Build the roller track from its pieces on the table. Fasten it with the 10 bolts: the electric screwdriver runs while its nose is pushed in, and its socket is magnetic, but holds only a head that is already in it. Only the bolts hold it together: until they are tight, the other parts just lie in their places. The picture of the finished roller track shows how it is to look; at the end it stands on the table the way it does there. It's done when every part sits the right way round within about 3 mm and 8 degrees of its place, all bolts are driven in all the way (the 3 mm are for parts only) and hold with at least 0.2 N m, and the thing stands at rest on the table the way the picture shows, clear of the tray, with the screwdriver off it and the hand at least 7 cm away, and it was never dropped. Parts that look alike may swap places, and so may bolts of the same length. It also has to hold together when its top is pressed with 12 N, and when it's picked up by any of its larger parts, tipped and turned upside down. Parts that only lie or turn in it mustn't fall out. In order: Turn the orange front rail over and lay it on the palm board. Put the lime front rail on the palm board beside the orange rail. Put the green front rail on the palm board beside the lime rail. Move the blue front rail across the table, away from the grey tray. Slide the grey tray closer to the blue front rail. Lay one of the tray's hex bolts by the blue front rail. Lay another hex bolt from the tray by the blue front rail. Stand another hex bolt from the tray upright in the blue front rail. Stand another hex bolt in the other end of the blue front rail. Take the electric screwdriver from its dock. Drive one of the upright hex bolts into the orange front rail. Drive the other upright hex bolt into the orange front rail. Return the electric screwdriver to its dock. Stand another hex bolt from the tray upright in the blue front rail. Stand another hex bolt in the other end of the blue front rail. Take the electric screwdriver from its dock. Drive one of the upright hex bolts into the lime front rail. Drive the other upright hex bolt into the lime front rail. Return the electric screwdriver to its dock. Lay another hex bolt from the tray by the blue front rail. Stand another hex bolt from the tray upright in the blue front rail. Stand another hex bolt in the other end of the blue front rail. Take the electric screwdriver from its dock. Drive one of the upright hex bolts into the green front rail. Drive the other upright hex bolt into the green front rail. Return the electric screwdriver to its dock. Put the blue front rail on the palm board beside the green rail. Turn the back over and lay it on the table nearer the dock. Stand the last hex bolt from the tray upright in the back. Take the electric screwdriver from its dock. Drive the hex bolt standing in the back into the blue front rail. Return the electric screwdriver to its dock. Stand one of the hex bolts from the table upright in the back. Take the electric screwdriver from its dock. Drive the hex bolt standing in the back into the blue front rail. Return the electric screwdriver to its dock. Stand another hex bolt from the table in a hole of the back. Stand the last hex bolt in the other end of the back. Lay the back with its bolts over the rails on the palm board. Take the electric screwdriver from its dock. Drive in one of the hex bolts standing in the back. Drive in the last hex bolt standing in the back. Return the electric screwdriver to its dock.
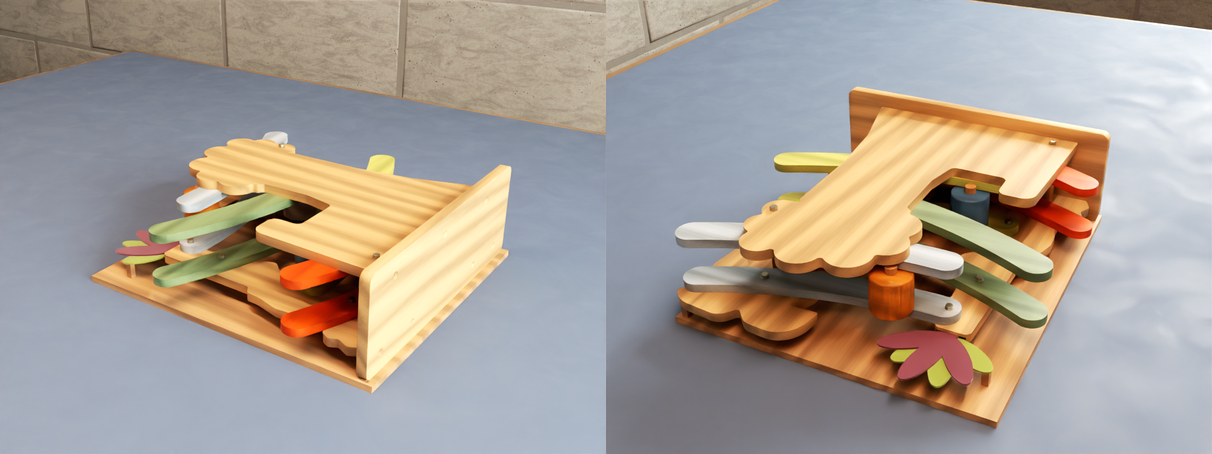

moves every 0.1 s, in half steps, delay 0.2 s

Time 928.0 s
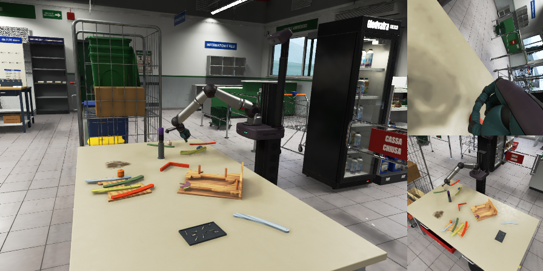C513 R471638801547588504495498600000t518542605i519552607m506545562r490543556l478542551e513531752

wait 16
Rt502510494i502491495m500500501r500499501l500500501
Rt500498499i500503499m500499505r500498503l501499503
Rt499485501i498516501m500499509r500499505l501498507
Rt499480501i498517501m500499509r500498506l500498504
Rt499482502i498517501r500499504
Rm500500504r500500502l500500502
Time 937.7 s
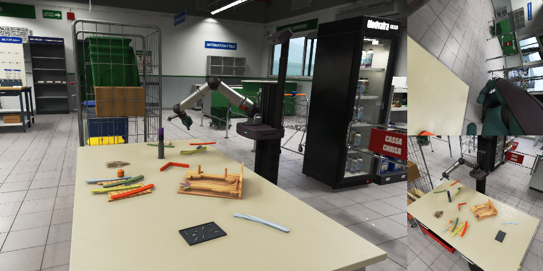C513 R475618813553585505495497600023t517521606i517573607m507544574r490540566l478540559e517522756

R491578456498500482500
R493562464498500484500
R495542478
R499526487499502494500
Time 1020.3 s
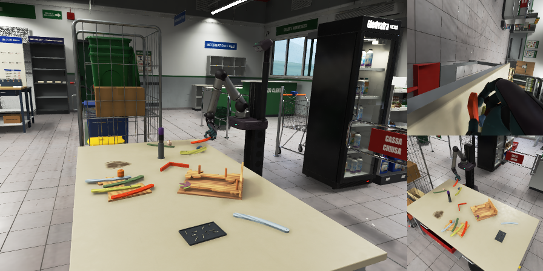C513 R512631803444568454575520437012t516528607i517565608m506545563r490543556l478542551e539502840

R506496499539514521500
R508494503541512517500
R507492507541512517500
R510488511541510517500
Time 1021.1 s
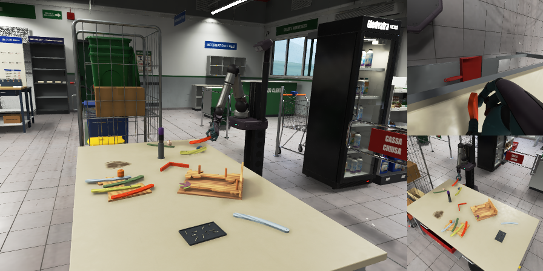C513 R513629806425566496558563449012t516528607i517565608m506545563r490543556l478542551e561493836

R510490521545502515500
R509490523542502516500
R509494523541500515500
R508502520539500514500
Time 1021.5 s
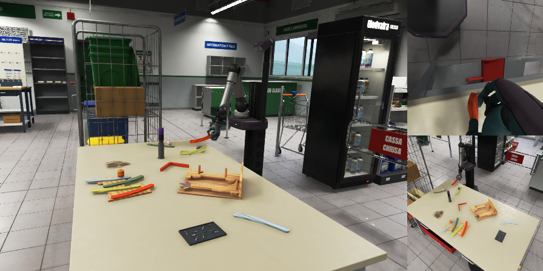C513 R515627810420558514551579467012t516528607i517565608m506545563r490543556l478542551e562493835

R504512519537498513500t501509496
R503522517533498512500
R502526511529496510500
R503526507528496511500
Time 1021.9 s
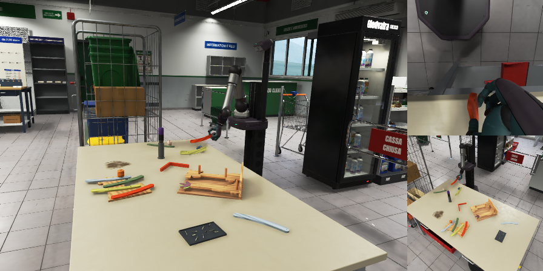C513 R515628813415547525545588486012t516528607i517565608m506545563r490543556l478542551e563497828

R503522502531494511500
R503518502534492513500
R502512501536492514500
R502508501538492518500
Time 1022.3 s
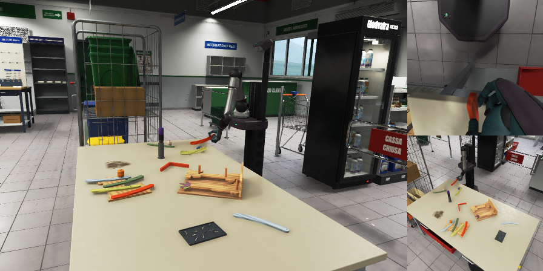C513 R516631814412538530540592502012t516528607i517565608m506545563r490543556l478542551e563502820

R502506501540492519500
R502504501541492517500
R501504503541492517500
R501504503540492519500
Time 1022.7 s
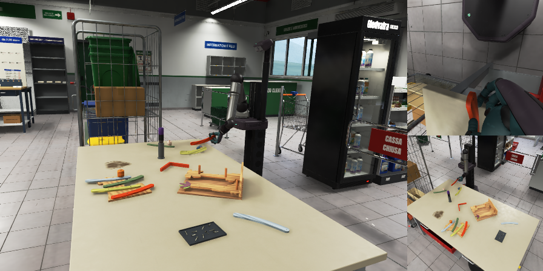C513 R516632814407519532529591528012t517528606i517565608m506545563r490543556l478542551e566513807

R502508504540492519500
R502508504539492521500
R502510504539492521500
R501510506539492521500
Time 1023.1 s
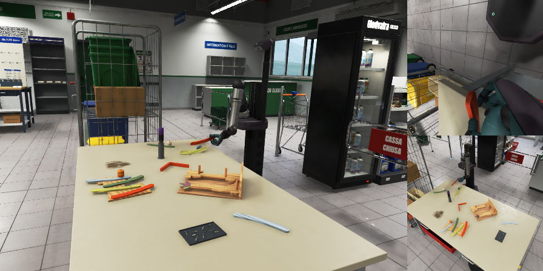C513 R516633814405504531519585548012t517528606i517565608m506545563r490543556l478542551e568522801

R502512504539492521500
R499512504538494523500
R499512504538494523500
R499512504540494524500
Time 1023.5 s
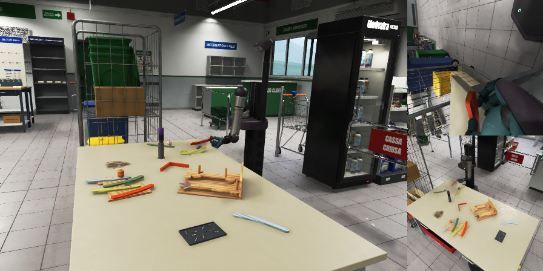C513 R516634814404485525506573568012t518528606i517565608m506545563r490543556l478542551e573535792

R501512506540494524500
R501514506540496524500
R501514506538496523500
R501516506535496520500
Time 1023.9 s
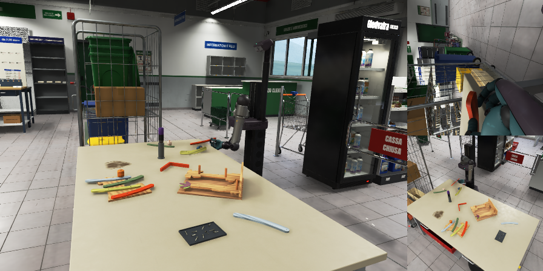C513 R516636814407465515494553585012t517528607i517565608m506545563r490543556l478542551e578555786

R499514504530496520500
R499516504523498515500
R501516503517498511500
R499514502
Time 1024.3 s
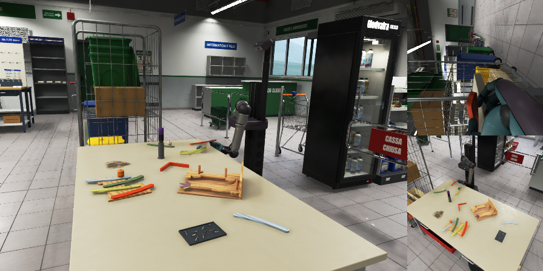C513 R516638814412453505487535593012t517528607i517565608m506545563r490543556l478542551e580569785

R499512502
R499510502502500501500
R501508503
hold
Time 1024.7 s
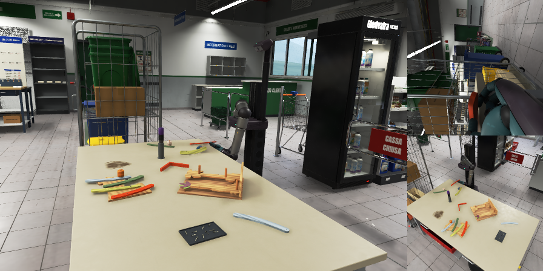C513 R515640814413450503485530594012t517528607i517565608m506545563r490543556l478542551e580574785

R501502503
hold
hold
hold
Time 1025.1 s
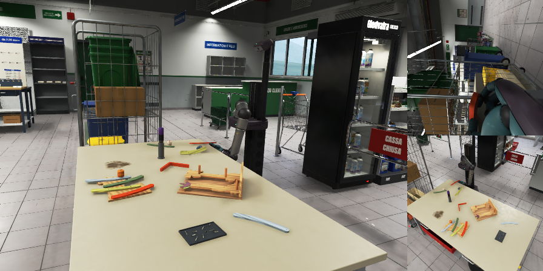C513 R515641814413450503485530594012t517528607i518564608m506545563r490543556l478542551e580575785

hold
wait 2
Rt500505498i501494498
Rt500500499i500499500
Rt500498500i500502500
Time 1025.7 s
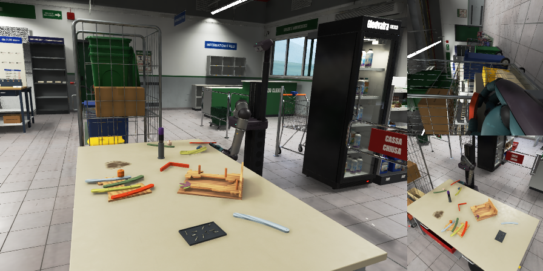C513 R515641814413450503485530594011t517528607i518564608m506545563r490543556l478542551e580575785

Rt500495502i500504500
Rt499495500i499504499
Rt499498500i499504500m500500502r500499501l500499501
Rt500500499m500499503r500498502l500499502
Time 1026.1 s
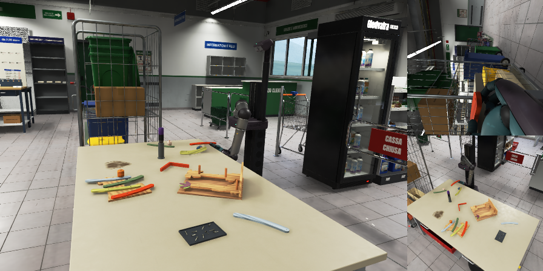C513 R515641814413450503486530594018t517524608i517568608m506545563r490543556l478542551e580575785

Ri500501500m500499507r500499504l500499503
Rt500497500i499504500m500499507r500497504l501499506
Ri500503500m500500506r500499506l501499505
Rm500500504l500500503
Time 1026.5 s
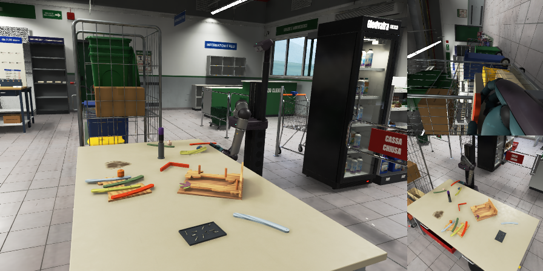C513 R515641814413450503486530594019t517523607i517571608m506543569r490541559l478540554e580575785

Ri500501500m500500503r500501503l500500502
R505500503r500500502l500500502
R511502505r500500502
R522504510
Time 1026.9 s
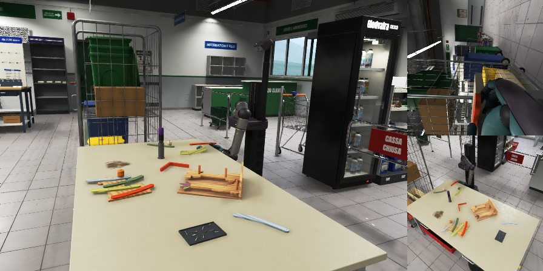C513 R516641814413450503486530594023t516521607i517573608m506543574r490541564l478540558e580575785

R535508516r500500501l500499501
R546512521
R554514524
R557514526
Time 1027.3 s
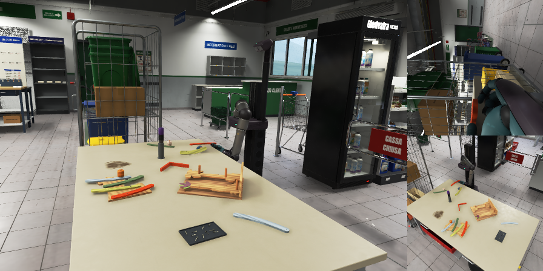C513 R521642816413450502485530594023t516520607i517574608m506543574r490540566l478539560e582576785

R557516526
R557518526
R555518526
R547514524
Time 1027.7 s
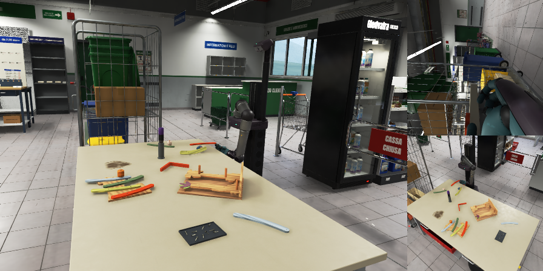C513 R530645820413450502485530594023t516520607i517574608m506543574r490540566l478539560e587579785

R534508518
R521504512
R510502507
hold
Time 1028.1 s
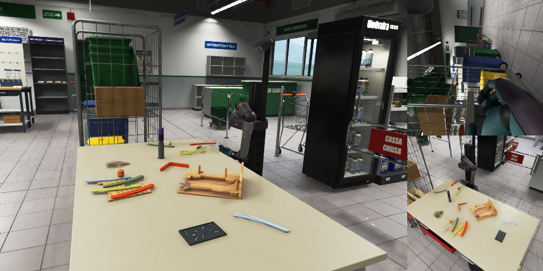C513 R537647823413450502485530594023t516520607i517574608m506543574r490540566l478539560e591581785

hold
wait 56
B500504500
B501514500
B502527500
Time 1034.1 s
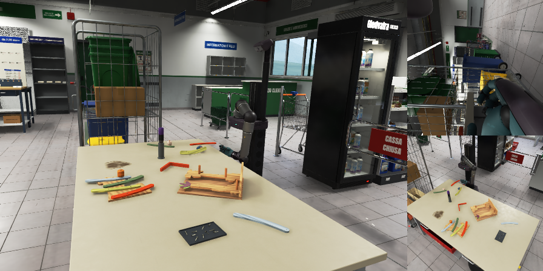C513 R538648823413450503485530594023t516520607i517574608m506543574r490540566l478539560e591581785

B503539501
B504549501
B505556501
B505561500
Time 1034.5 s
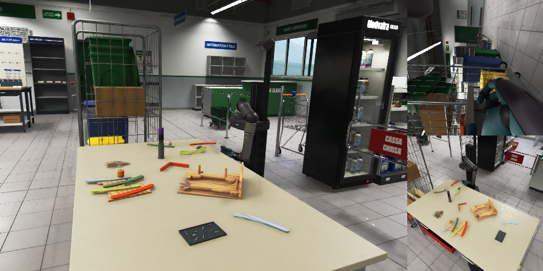C513 R541648811413450502485530594023t516520607i517574608m506543574r490540566l478539560e596581771

B505563501
B505562501
B504557501
B504551500
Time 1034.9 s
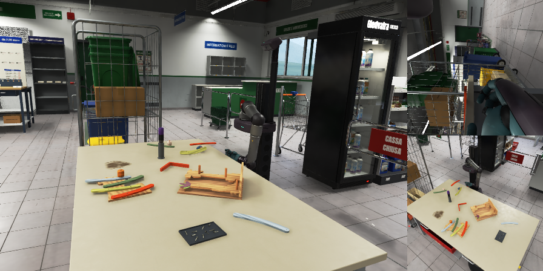C513 R550648786413450502485530594023t516520607i517574608m506543574r490540566l478539560e604581746

B503542500
B503531501
B501519501
hold
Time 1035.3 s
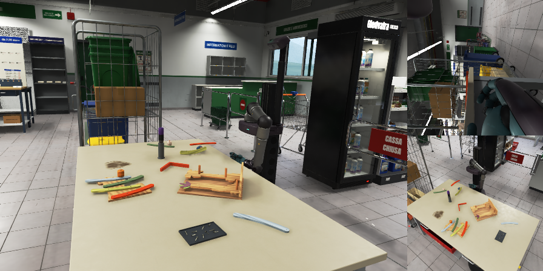C513 R556648767413450502485530594023t516520607i517574608m506543574r490540566l478539560e609581728

hold
hold
hold
hold
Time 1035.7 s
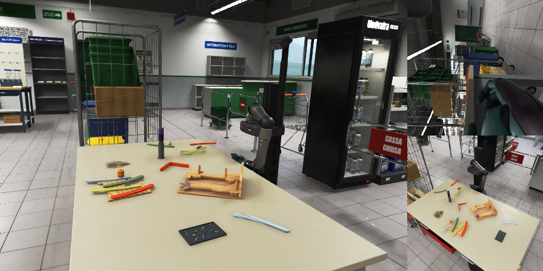C513 R557648764413450502485530594023t516520607i517574608m506543574r490540566l478539560e610581727

hold
hold
hold
hold
hold
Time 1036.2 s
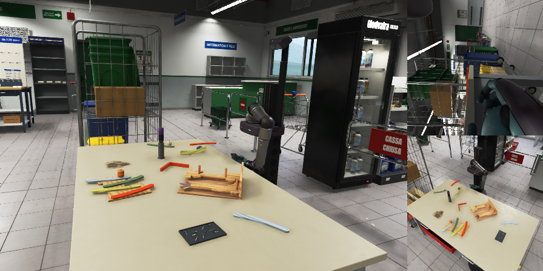C513 R557648764413450502485530594023t516520607i517574608m506543574r490540566l478539560e610581727

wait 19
R502500504498500499500
R505500503495500497500
R507498504489502491500
R507498507484502485500
R503496509477502477500
R500496512470504473500
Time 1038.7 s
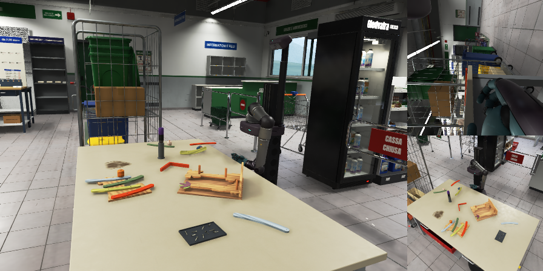C513 R558648764412453504486534593023t516520607i517574608m506543574r490540566l478539560e610577726

R493494514468504469500
R489492517466506468500
R483492518466506468500
R481490518466506468500
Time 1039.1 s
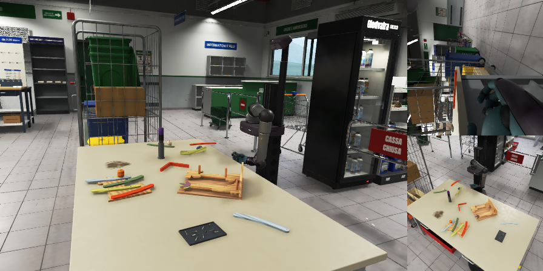C513 R557648766407466511493549587023t516520607i517574608m506543574r490540566l478539560e608567726

R480492520466506468500
R479492522466506468500
R476492522466508468500
R475492524465510470500
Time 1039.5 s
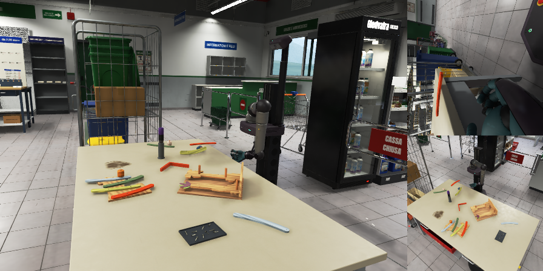C513 R553647770402490520508567574023t516520607i517574608m506543574r490540566l478539560e599547729

R474490526465510470500
R475490527465510470500
R476488525465510470500
R475488524464510471500
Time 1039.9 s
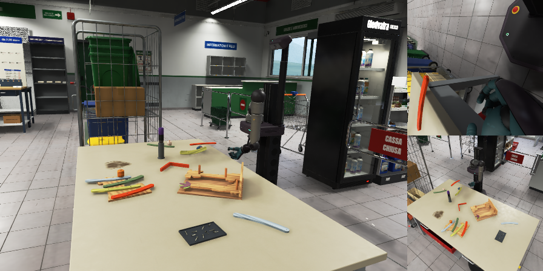C513 R549647774404513525525578558023t516520607i517574608m506543574r490540566l478539560e590532735

R474488526464512471500
R475488527463512473500
R475488527463514473500
R475488527462514475500
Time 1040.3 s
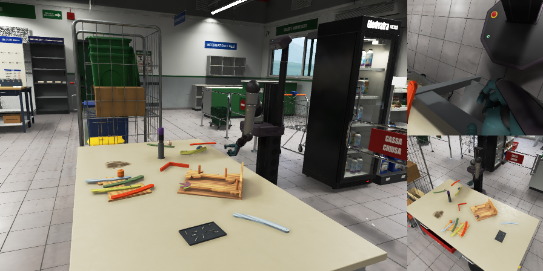C513 R545646778410534526542582538023t516520607i517574608m506543574r490540566l478539560e582518746

R474488526463514476500
R474488526462514477500
R474488526462516477500e451454582
R475486527461516479500e436454604
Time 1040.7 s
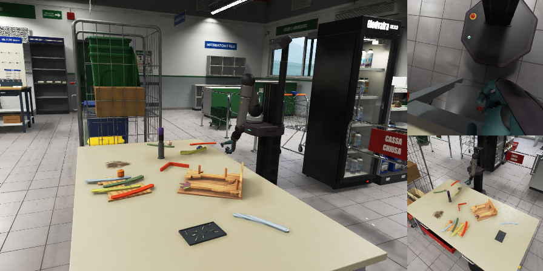C513 R541645782418553523556581515023t516520607i517574608m506543574r490540566l478539560e575508758

R474486528461518479500
R474486528460518481500
R474486528461520484500
R471484529459520485500
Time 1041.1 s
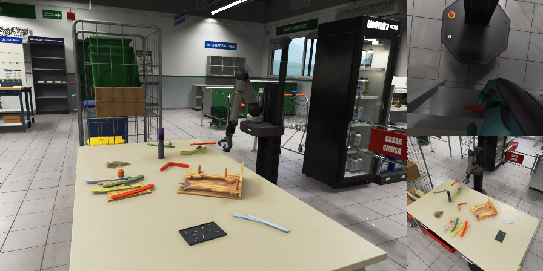C513 R537644786428567517566574491023t516520607i517574608m506543574r490540566l478539560e564501778

R472482532461520486500e463484655
R474482533460520488500e478490639
R475482534461522491500
R474482533459524492500
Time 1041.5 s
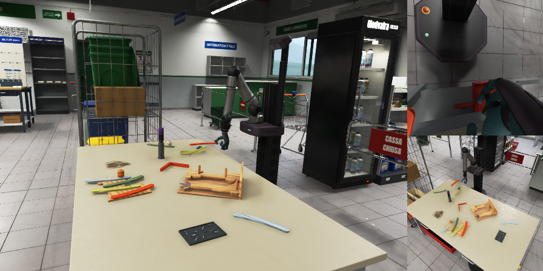C513 R532642791436576508570563466023t516520607i517574608m506543574r490540566l478539560e556497805

R473482530459524492500
R475484531460524495500
R475484531461526498500
R476486532461528498500
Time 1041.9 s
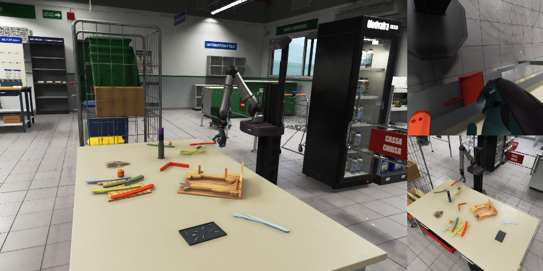C513 R528639796440580498567548443023t516520607i517574608m506543574r490540566l478539560e556497822

R479486532461528501500
R482488531461528501500
R482490531463528505500
R481490533462528506500
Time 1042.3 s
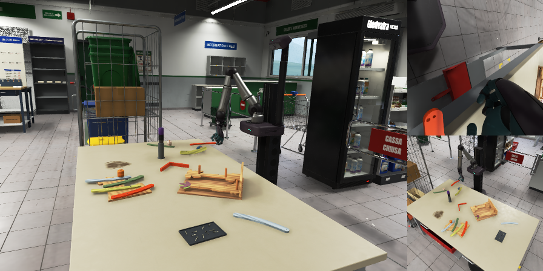C513 R524637801440579489556532424023t516520607i517574608m506543574r490540566l478539560e556500835

R481494533464528507500
R481496533465530510500
R482502534469530511500
R482504534471528512500
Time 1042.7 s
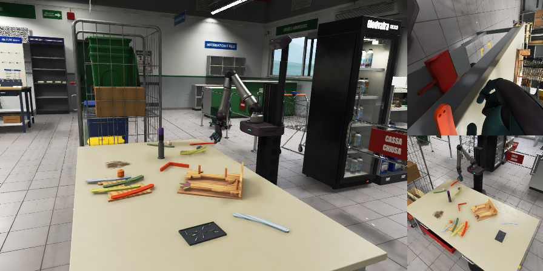C513 R520635806435574483541515410023t516520607i517574608m506543574r490540566l478539560e556505847

R484508532476522511500
R484512528483518508500
R487512523489510505500
R489512517
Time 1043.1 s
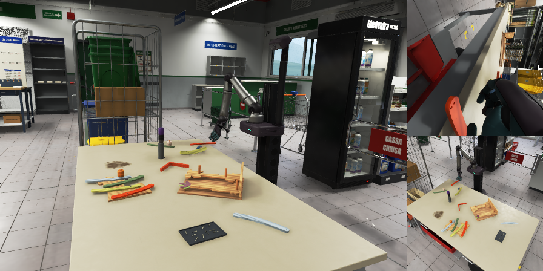C513 R517636812427566482526502403023t516520607i517574608m506543574r490540566l478539560e555512858

hold
R498504503
hold
hold
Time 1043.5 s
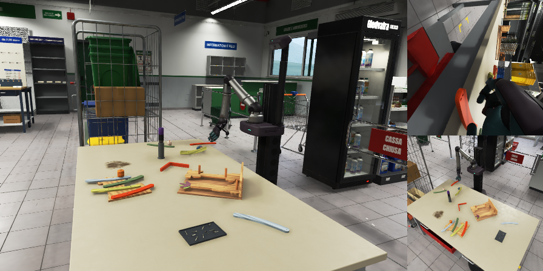C513 R515638814426565482522499403023t516520607i517574608m506543574r490540566l478539560e555515860

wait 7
R502504501
R502510501
R502518501
R504524501
R504524501
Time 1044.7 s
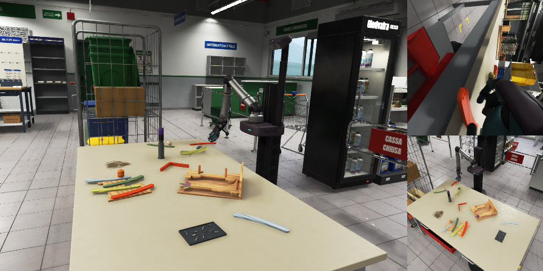C513 R515639815426565482523499403023t516520607i517574608m506543574r490540566l478539560e554517861

R502518501
hold
hold
hold
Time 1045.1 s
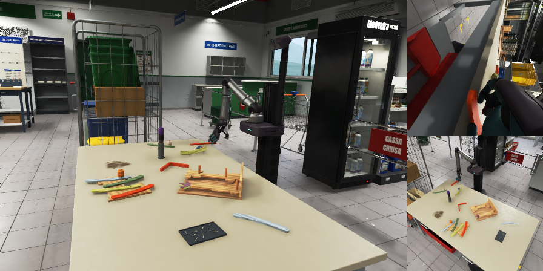C513 R515643815426565482522499403023t516520607i517574608m506543574r490540566l478539560e552520863

R501500498500498500500t500502499i500498499
Rt501505498i501495498m500500499r500500499l501501498
Rt501509497i501492497m500500497r500500497l501500497
Rt501511497i502490497l501500497
Rt501509498m500500497r500500497l501500497
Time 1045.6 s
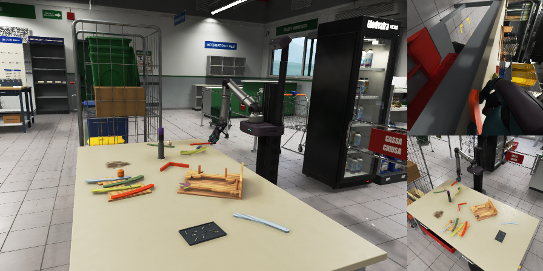C513 R515643815426565482523499403018t517524606i517570606m506543573r490540565l479539559e552520863

Rt499496501i499504503m500500503r500500502l500500502
Rt500497501i500499501m500500503
Rt500501500i500495499m500501500r500501500l500500501
Rt501509498i502489496m500500497r500500497l500500497
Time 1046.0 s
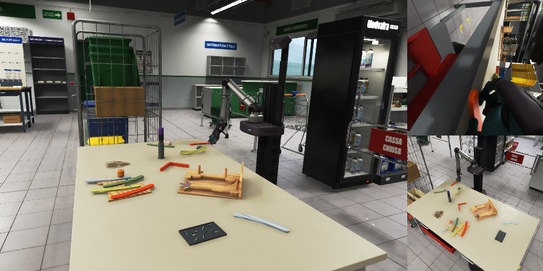C513 R515643815426565482523499403013t517527605i517568607m506543572r490540564l479539558e552520863

Rl501500497
Rt501510497i502490497m500500497r500500497l501500497
Rm500500497r500500497l501501498
Rt501511496i501489496m500500497l500500498
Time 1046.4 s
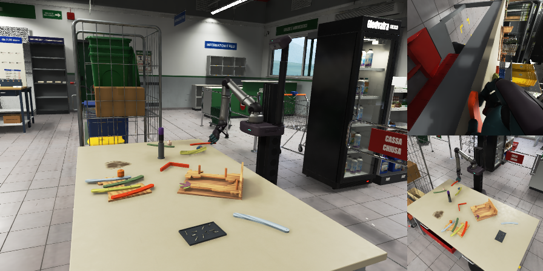C513 R515643815426565482523499403012t517527606i518565607m506543570r491540562l479539556e552520863

Rm500500497r499500497l500500498
R502498501m500500497l500500498
R503496499m500500497r500501498l500501498
R503492499
